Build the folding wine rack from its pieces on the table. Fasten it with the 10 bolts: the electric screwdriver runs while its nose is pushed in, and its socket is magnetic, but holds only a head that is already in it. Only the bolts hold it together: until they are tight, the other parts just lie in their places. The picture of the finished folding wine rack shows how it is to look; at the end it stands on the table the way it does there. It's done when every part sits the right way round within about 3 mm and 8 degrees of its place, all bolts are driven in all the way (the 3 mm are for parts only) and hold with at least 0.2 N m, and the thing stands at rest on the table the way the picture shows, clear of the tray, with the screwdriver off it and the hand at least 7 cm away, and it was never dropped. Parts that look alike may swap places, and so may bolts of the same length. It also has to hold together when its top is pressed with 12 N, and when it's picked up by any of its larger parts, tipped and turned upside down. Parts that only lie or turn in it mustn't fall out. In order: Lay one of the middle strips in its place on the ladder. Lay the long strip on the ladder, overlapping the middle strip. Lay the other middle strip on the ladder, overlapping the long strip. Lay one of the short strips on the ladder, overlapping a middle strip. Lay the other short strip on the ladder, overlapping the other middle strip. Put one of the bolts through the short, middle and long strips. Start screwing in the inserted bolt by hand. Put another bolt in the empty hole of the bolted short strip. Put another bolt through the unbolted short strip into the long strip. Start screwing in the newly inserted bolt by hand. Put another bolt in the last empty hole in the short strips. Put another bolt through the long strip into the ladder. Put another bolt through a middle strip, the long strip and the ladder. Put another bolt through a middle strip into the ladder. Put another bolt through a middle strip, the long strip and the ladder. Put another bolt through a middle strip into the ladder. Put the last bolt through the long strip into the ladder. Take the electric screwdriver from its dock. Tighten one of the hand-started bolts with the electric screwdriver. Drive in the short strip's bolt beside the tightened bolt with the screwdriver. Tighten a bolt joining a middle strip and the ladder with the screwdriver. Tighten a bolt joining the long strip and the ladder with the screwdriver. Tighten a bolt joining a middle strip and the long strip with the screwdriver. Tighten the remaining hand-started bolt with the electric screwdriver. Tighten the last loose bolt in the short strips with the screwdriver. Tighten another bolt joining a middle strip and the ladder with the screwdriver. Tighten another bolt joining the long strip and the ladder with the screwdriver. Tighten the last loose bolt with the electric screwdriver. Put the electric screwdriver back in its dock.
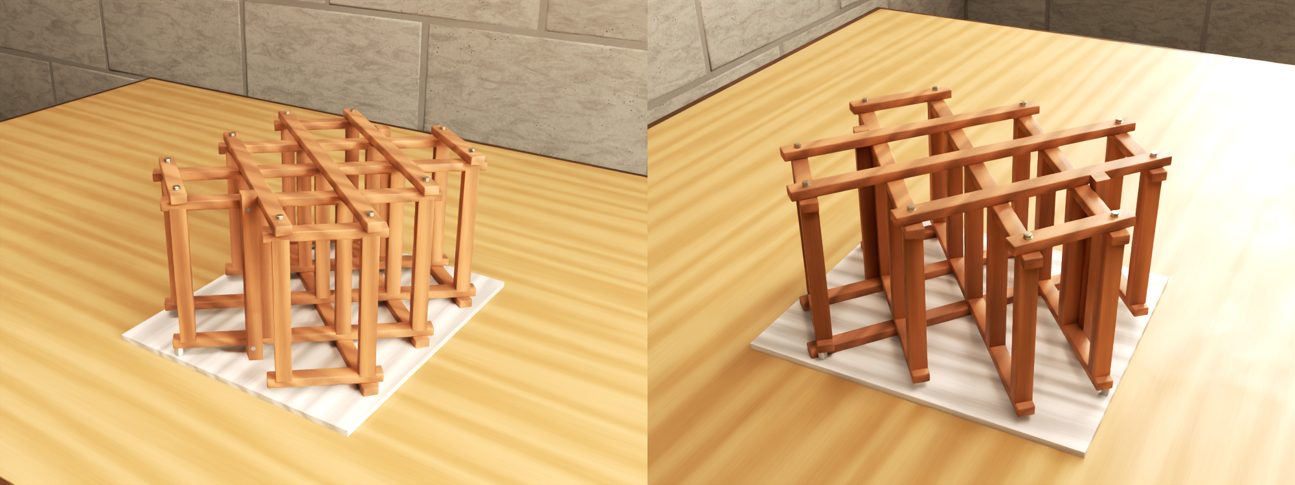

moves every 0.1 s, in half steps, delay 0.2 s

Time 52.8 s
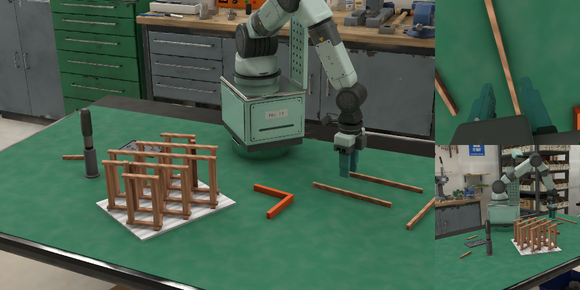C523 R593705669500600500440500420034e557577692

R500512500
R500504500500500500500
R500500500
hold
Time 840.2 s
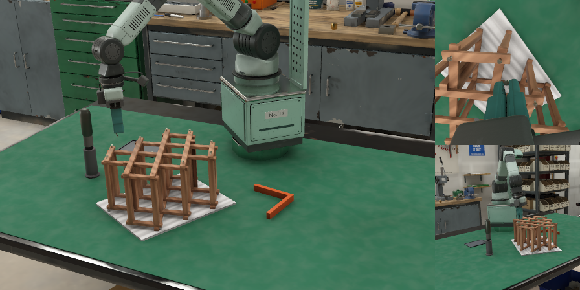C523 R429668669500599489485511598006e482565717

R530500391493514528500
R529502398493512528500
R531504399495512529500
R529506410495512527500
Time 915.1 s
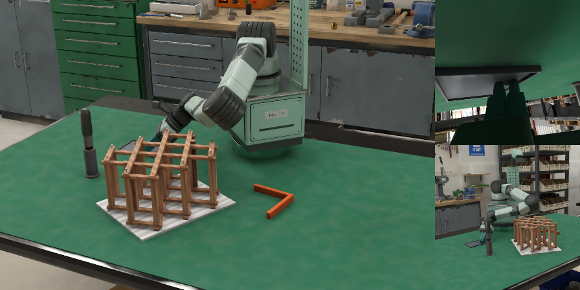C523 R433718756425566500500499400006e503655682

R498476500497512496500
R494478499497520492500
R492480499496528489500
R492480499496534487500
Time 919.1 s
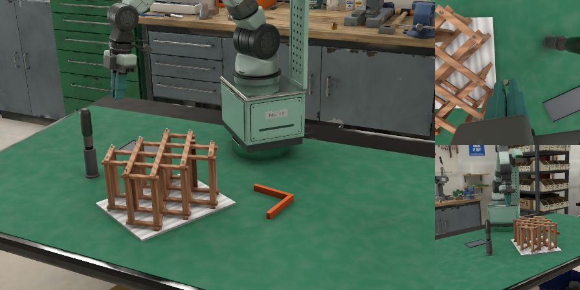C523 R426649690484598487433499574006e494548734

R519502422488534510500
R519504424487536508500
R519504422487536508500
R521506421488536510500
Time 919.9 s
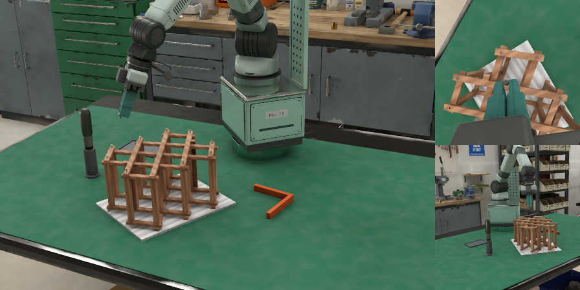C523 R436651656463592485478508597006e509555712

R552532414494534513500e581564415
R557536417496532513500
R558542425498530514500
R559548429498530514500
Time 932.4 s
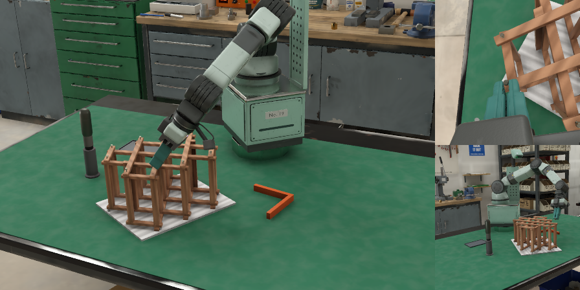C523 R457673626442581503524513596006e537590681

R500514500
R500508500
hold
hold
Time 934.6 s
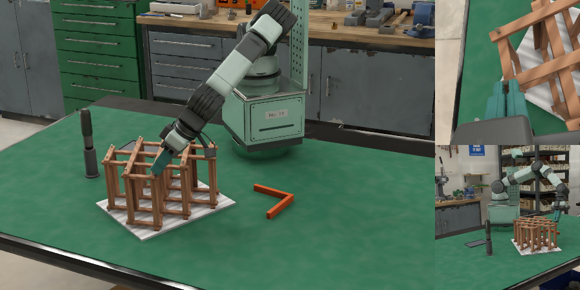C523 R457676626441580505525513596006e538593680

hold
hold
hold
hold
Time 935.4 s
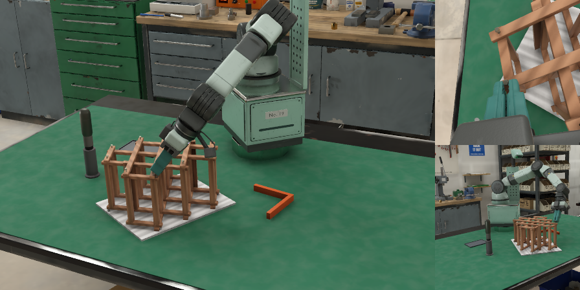C523 R457676626441580505525513596006e538593680

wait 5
R500498500500500502500
hold
R502500500500500502500
R502500500500500502500
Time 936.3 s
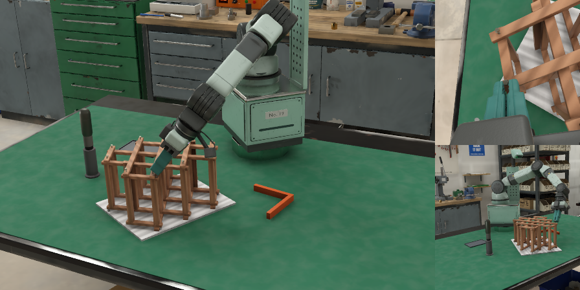C523 R457676626440580505525513596006e538593680

hold
R500500500
hold
hold
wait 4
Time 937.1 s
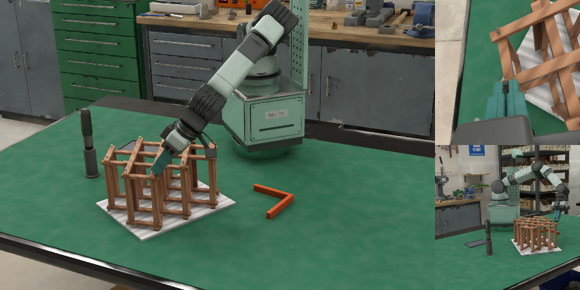C523 R457676626439579505525513596006e539594680

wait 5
R500502500
R500504500
R500506500
R500506500
R500506500
R500506500
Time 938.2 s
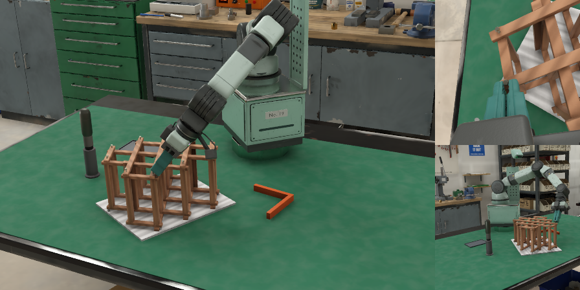C523 R457677626439579505525513596006e539594679

hold
hold
hold
hold
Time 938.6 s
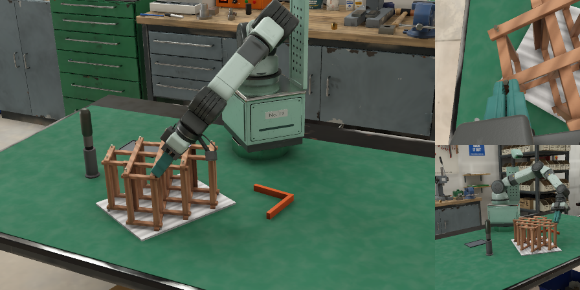C523 R457678626439579505525513596006e539595679

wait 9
R500500500500500500514
R500500500500500500510
hold
hold
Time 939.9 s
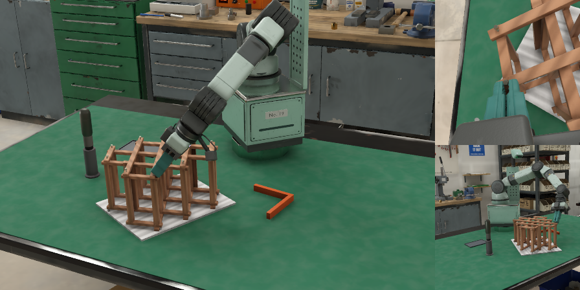C523 R457678626439579505525513596010e539595679

hold
hold
hold
hold
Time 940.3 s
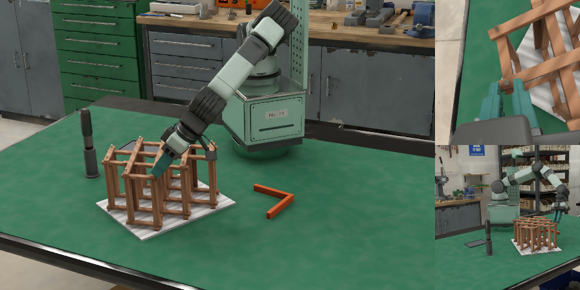C523 R457678626439579505525513596016e539595679

hold
hold
hold
hold
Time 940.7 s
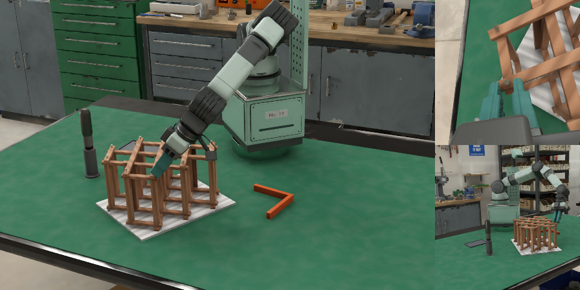C523 R457678626439579505525513596016e539595679

hold
hold
hold
hold
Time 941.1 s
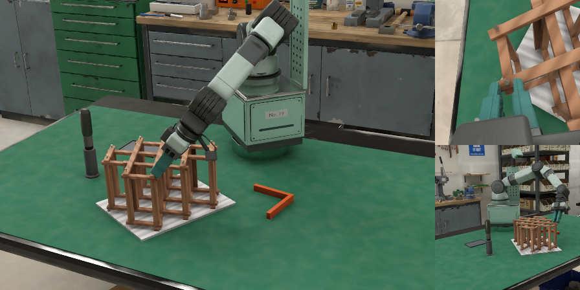C523 R457678626439579505525513596016e539595679

hold
hold
hold
hold
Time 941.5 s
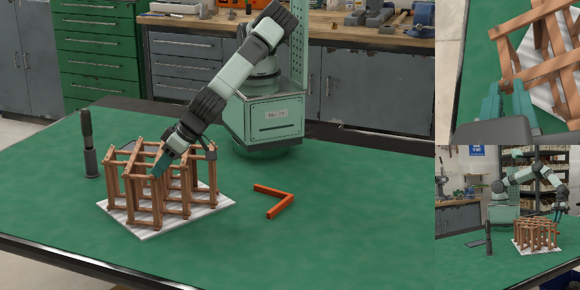C523 R457678626439579505525513596016e539595679

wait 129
R500498500
R500488500
R495478505500498498509
R483468519501490494500
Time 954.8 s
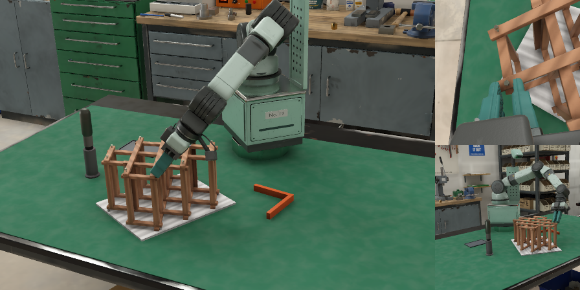C523 R457677626439579505525513596016e539594679

R466466536500484488526
R449470556501480484500
R437478568501476484520
R434482574501474484500
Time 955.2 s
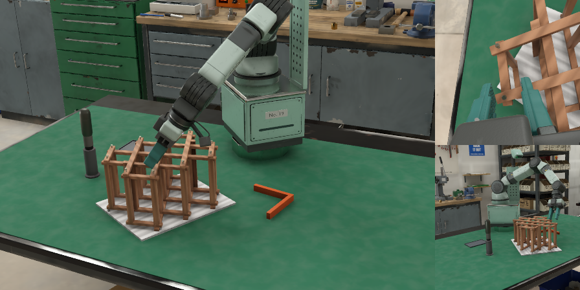C523 R451671633445584500516511598042e532582685

R434484578501476484505
R434484578503476483500
R437484580505476483500
R437484582505476483500
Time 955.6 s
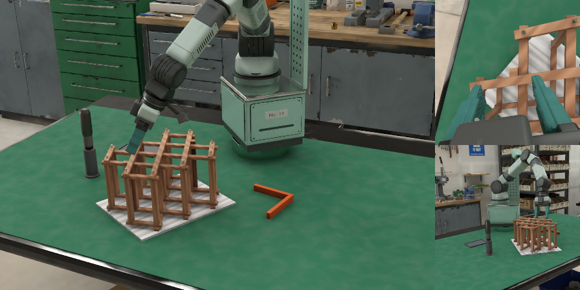C523 R439668647454589493502509600059e519571693

R440486585505476483500
R442488585505476483500
R442486587505476483500
R442484587507476483500
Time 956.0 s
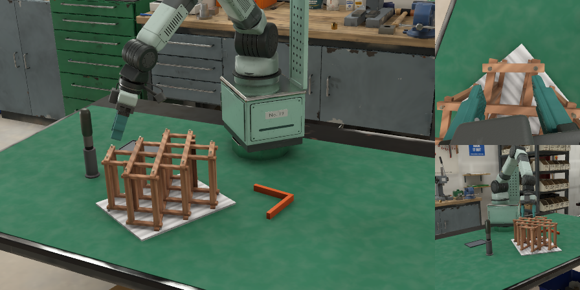C523 R426665664466594489485506599059e499562708

R444484589507474485500
R444484589507474485500
R447484590508474486500
R449484590510476486500
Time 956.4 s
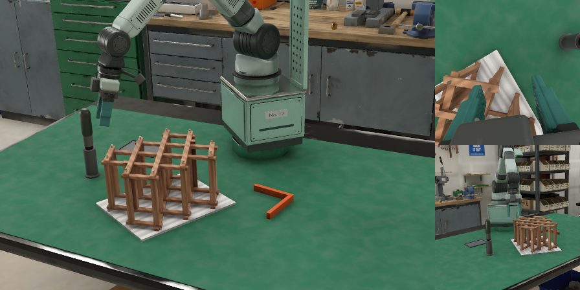C523 R412661685481598489466503594059e482559726

R447482594510476486500
R449484592510474486500
R453488591512476488500
R459496580512478488500
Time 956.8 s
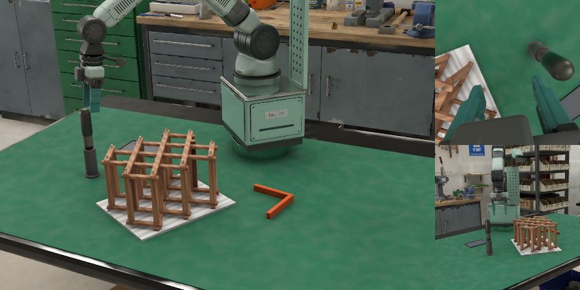C523 R401657703492599494450501586059e472562736

R471506558508482490500
R483518533505488495500
R496522511
hold
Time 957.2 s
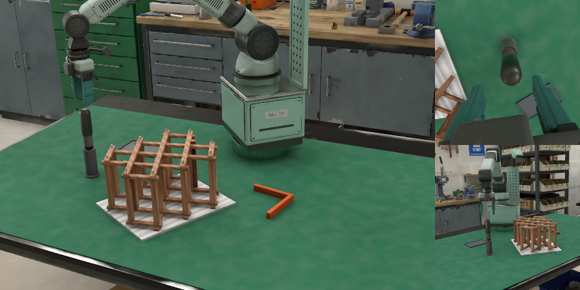C523 R395658716499600500439500579059e466566741

hold
R500500498
hold
hold
hold
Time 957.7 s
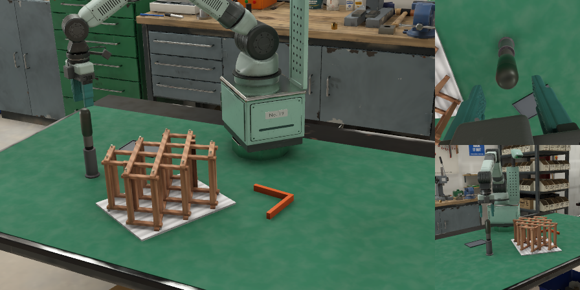C523 R395660716499600500438499579059e465567740

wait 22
R500502500500500500497
R500510500
R502524500500500500504
R502546500
R500566500500500500496
R500574500
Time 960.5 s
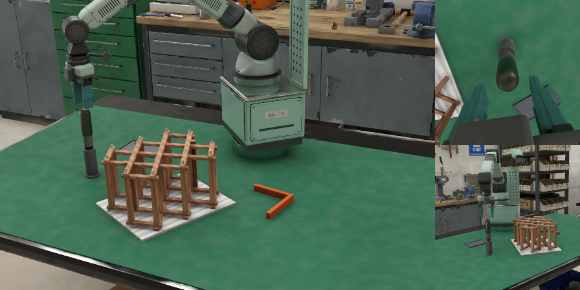C523 R395662716499600500438499579053e465568740

R500570500500500500497
R500556500
R500534500
R500516500
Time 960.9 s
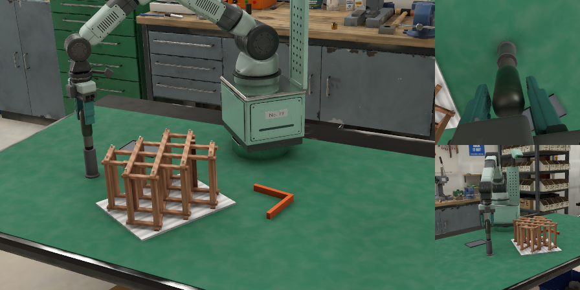C523 R395678716499600500438499579046e459575738

R500506500500500500460
R500500500500500500460
R500500500500500500466
hold
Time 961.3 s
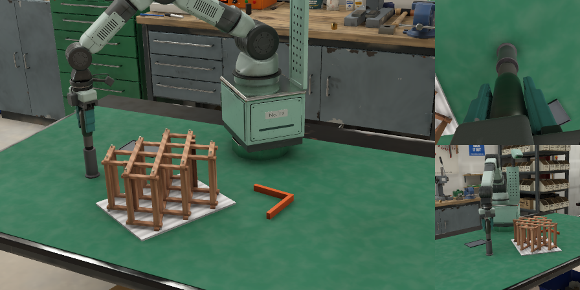C523 R395681716499600500438499579034e459576738

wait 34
R500494500
R500482500
R500462500
R498438500
R498422500
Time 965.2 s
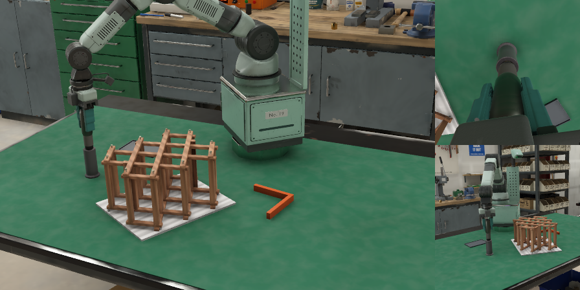C523 R395680716499600500438499579034e459576738

R500418502
R500416502
R500414500
R502408498
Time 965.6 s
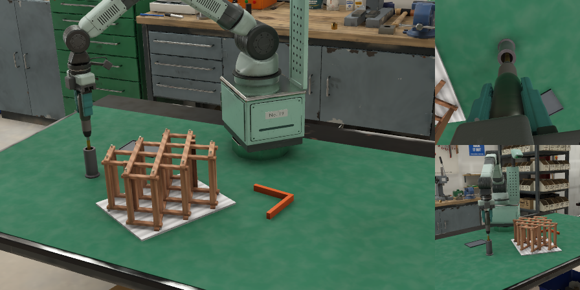C523 R395664716499600500438499579034e465567740

R505398493
R509396480
R520408462
R532432440
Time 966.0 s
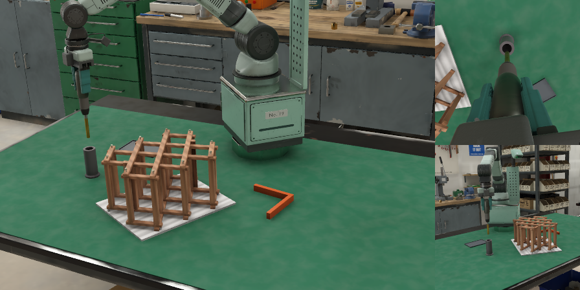C523 R396647716499600500439499579034e469563742

R543462418
R552480400
R553488397
R552488402
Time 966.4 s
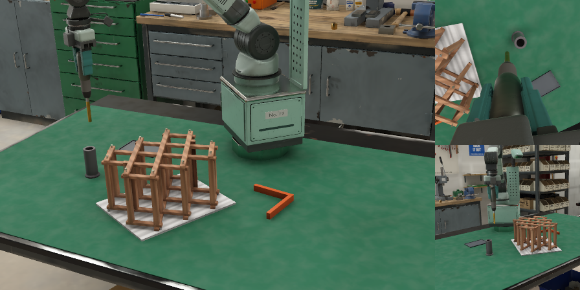C523 R402632704499600500439499579034e475559738

R554488399
R550492404
R543496420
R533504442
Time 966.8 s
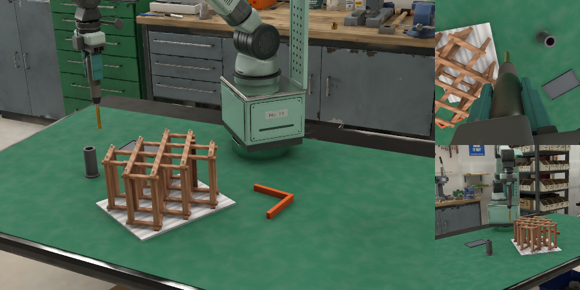C523 R414630680499600500438499579034e480560727

R517514471
R505518491
R500510500
hold
